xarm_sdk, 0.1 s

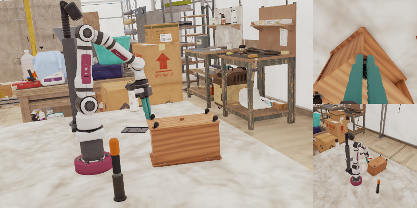R 277 42 188, 10 -12 -99, 79 61 1, 6. Camera -60 -1504 608, 23 95 -22, 96 -25 -8
arm.set_servo_cartesian([276.7, 41.5, 188.4, 179.4, 8.8, 127.4])
arm.set_gripper_position(64)

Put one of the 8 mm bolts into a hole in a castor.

arm.set_servo_cartesian([276.7, 41.6, 187.6, 179.4, 8.7, 127.4])
arm.set_gripper_position(223)
